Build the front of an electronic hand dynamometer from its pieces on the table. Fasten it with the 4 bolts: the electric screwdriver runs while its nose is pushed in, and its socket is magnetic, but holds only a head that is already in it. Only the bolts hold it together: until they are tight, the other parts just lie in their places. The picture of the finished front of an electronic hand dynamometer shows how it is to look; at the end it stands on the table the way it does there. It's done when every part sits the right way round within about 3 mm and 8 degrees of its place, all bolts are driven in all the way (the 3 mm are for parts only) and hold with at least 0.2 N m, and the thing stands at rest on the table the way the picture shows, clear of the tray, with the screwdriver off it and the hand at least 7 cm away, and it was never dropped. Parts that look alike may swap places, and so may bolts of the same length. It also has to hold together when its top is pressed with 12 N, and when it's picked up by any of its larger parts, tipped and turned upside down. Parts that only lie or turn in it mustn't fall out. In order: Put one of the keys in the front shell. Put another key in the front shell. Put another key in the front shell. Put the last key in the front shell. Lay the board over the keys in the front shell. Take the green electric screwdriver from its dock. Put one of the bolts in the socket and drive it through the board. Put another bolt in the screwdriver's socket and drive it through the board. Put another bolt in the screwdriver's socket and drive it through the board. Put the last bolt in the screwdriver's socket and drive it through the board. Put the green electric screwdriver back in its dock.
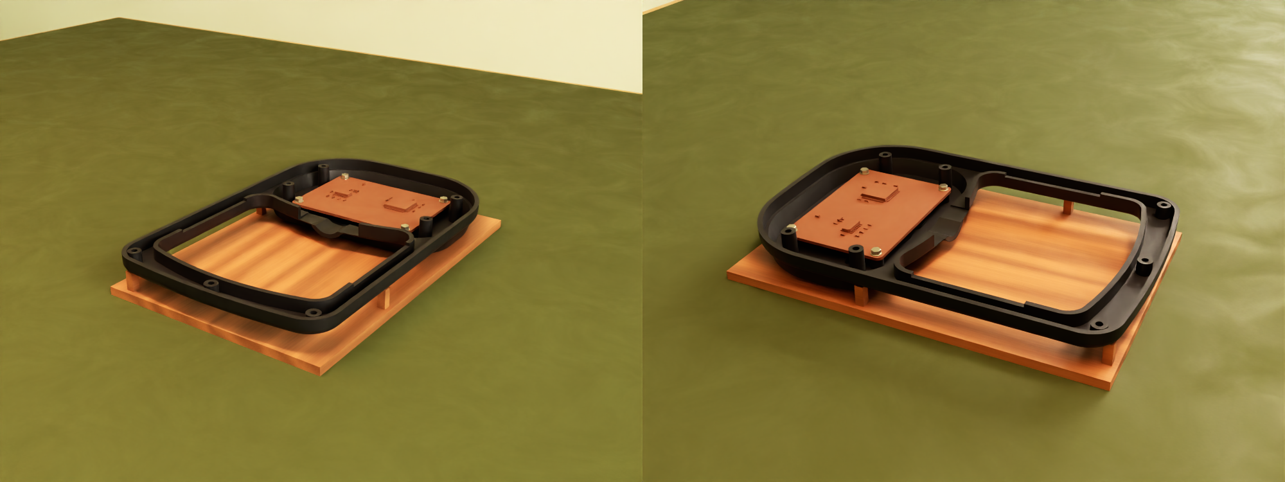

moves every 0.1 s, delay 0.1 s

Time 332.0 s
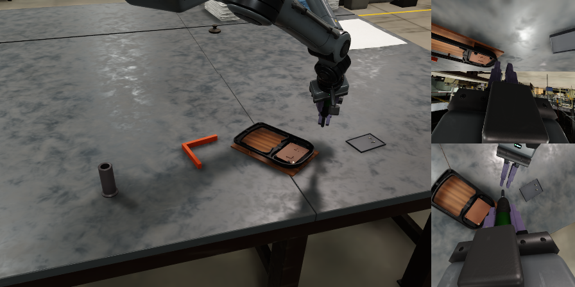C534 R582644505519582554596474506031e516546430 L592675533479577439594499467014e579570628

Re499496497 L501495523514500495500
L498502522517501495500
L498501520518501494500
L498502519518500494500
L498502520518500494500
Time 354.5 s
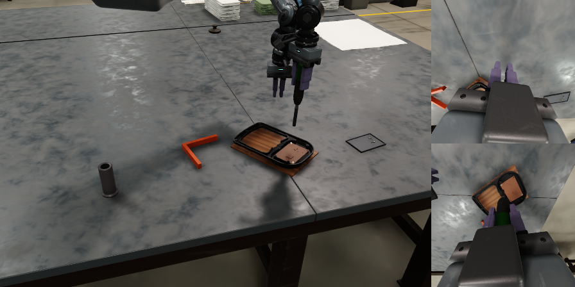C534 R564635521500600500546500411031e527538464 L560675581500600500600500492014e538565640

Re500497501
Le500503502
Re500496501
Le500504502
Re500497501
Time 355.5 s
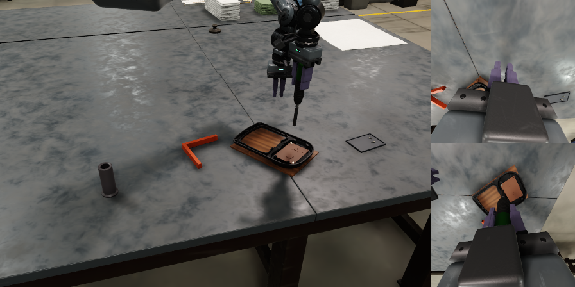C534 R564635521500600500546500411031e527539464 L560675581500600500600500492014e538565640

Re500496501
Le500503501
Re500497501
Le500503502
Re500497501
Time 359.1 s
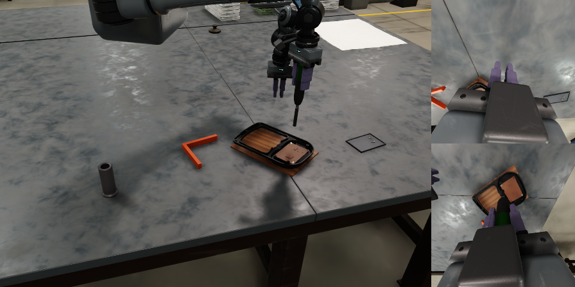C534 R565635520499600500546500411031e528547460 L560674581500600500600500492014e539576644

B539481500
B547477500
B549476500
B545478500
B536482500
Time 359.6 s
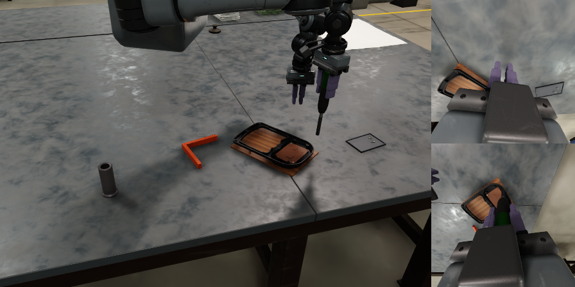C534 R585635503500600500546500411031e548547442 L580674564500600499600500492014e560576626

B524488500
hold
hold
hold
hold
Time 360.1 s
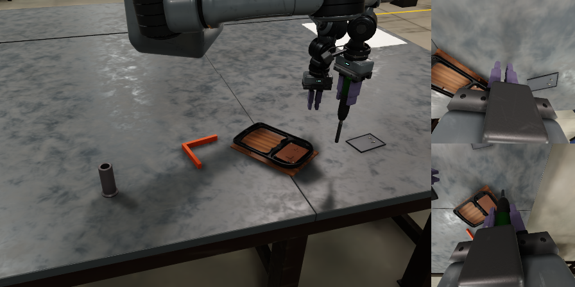C534 R591635498499600500546500411031e554547438 L586674558500600500600500492014e565576622

hold
hold
hold
hold
hold
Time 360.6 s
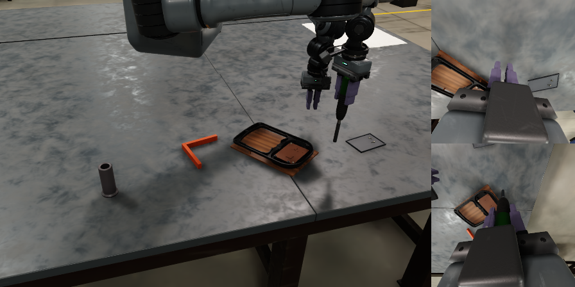C534 R591635497500600500546500411031e553547438 L587674558500600500600500492014e565576622

hold
hold
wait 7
L500500500500500500494
R498499494e499495494 L500500494500498500500
R495499486e497489487 L500499487500494500500
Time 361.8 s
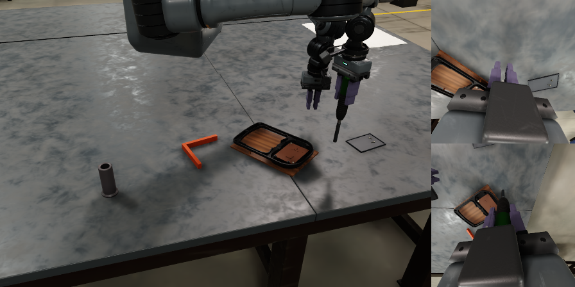C534 R591635497500600500546500411031e553547437 L587674557500600500600500493014e565576621

R492500472e493481476 L500499475500489500500
R487501461e490483466 L499500465500485501500
R485500455 L499499459501483501500e524500465
R485501453e484487460 L499500458501483500500e526493461
R484501454e482484462 L500499460501483500500e522494462
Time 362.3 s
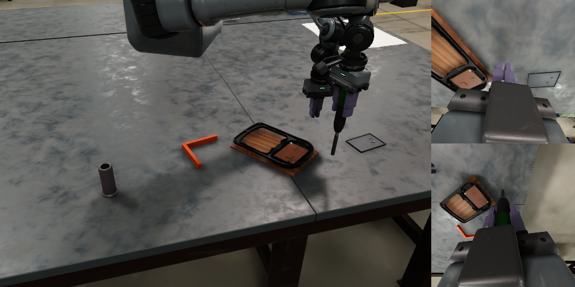C534 R584636476500600500546500411031e547539419 L586674539500600500598500521006e575577605

R483500455 L498499461500482501500e518495462
R483501455 L497500460500482501500e516496461
R484502454 L498501459500482500500e514495459
R485502454 L501501461500482500500
R484503454 L504501465501482500500
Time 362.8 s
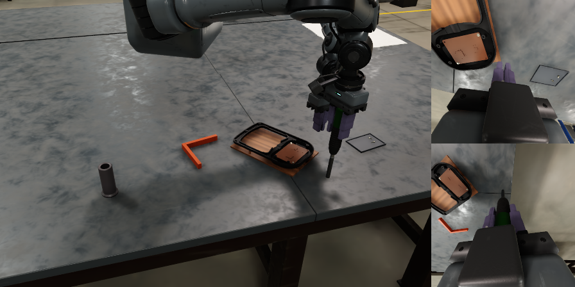C534 R574637451500600500546500411031e534537398 L585674517499600500585501553006e583575584

R484503454 L506503473501482501500
R485501454 L510504479500482501500
R485500455 L516504488500483500500
R486501455 L521505496500483500500
R488501464 L525508505500482500500
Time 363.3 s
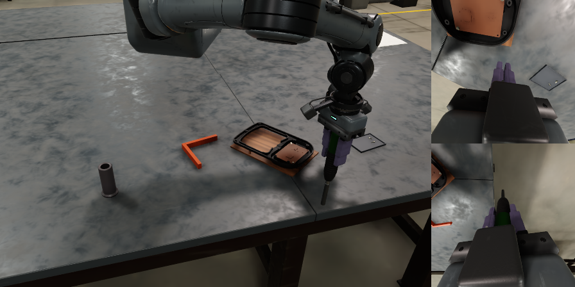C534 R565638426500600500546500411031e516539381 L591676507497600500563502578006e583579573

R491500475 L529509512501482500500
R495499488 L532509517501482501500
R499499496 L534509519500482500500
L535510520500482500500
L535511521500483500500
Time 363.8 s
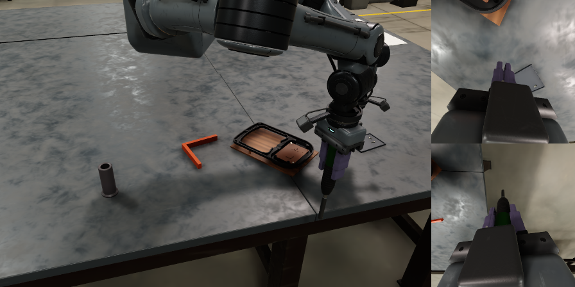C534 R562639419499600500546500411031e510540377 L609682516496600500532501595006e582581575

L534510520500483500500
L534509520501482500500
L533509520501482500500
L532510520500483500500
L526508516500487500500
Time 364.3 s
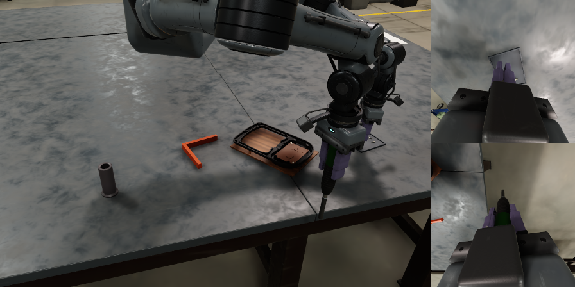C534 R562639419499600500546500411031e510540377 L627687526495600499499501600006e582584570

L519504511501491500500
L511501505501495500500
hold
L500500500500500499500
L500500500
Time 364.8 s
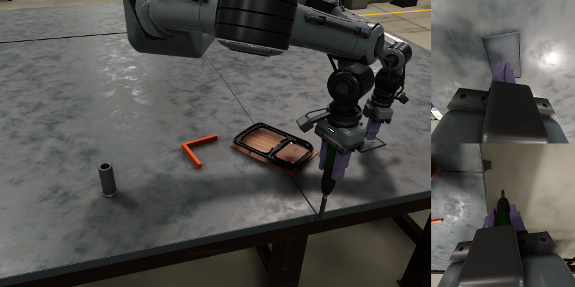C534 R562639419499600500546500411031e510540377 L633688529495600499490500599006e581585565

hold
hold
hold
hold
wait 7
L501504499
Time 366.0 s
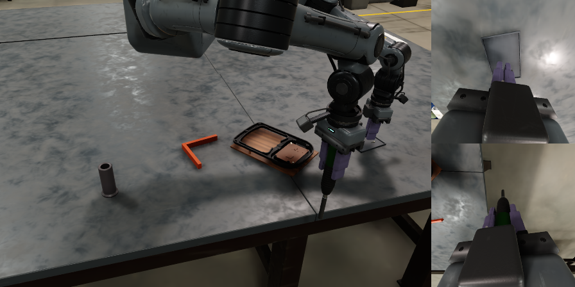C534 R562639419499600500546500411031e510540377 L633688529496600499490500599006e581585565

L501507499
L501508498
L501507500
L500505500
L500504500
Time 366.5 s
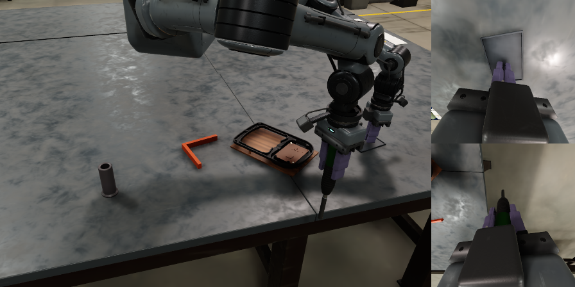C534 R562639419499600500546500411031e510540377 L633692529496600499490500599006e580587562

L501504500
L502503500
L503501500
L502501499
L501501499
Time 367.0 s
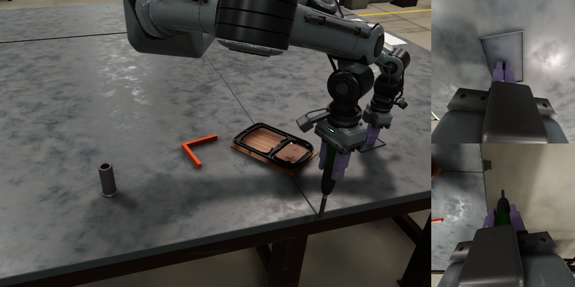C534 R562639419499600500546500411031e510540377 L634693529496600499490500599006e579588559

L500502500
L500502500500500500494
hold
hold
hold
